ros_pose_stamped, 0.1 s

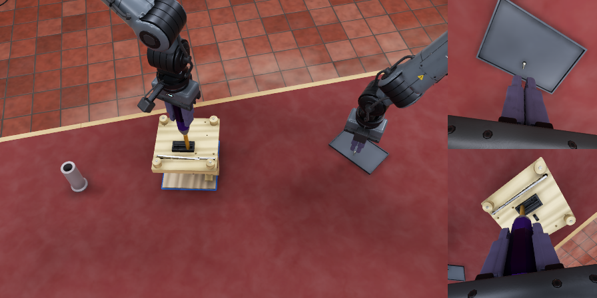R 384 4 270, 0 0 -100, 0 -100 0, 29. L 130 402 63, 1 0 -100, 0 100 0, 6. Base. Camera 874 406 1078, -47 -28 -84, -46 89 -4
right_pose: {position: {x: 0.3837, y: 0.0042, z: 0.2696}, orientation: {x: -1.000, y: -0.001, z: 0.001, w: 0.001}}
right_gripper: {position: 0.0293}
left_pose: {position: {x: 0.1302, y: 0.4015, z: 0.0629}, orientation: {x: -0.001, y: 1.000, z: 0.000, w: 0.003}}
left_gripper: {position: 0.0059}
base: {forward: 0.0000, left: 0.0000, turn_left: 0.000}

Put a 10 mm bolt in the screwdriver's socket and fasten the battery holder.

right_pose: {position: {x: 0.3831, y: 0.0039, z: 0.2662}, orientation: {x: -1.000, y: 0.000, z: 0.001, w: 0.003}}
right_gripper: {position: 0.0191}
left_pose: {position: {x: 0.1300, y: 0.4014, z: 0.0631}, orientation: {x: -0.001, y: 1.000, z: 0.000, w: 0.003}}
left_gripper: {position: 0.0080}
